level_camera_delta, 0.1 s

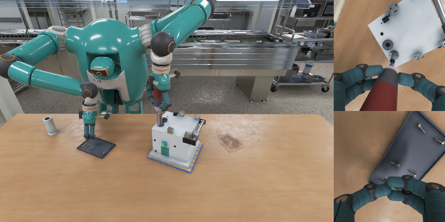R -355 573 672, -14 99 -10, 18 -8 -98, 0, tips 0 -6 129, 12 4 130, -12 4 130. L -30 360 603, -7 99 12, 53 14 -83, 21, tips 0 20 128, 12 -17 130, -12 -21 129. Base. Camera 607, 0 54 84, 100 0 0

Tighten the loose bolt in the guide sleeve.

R500500500t500501500i500500500m500499500 L500504501501500500485t500488494i500512494m500510495 B500500500
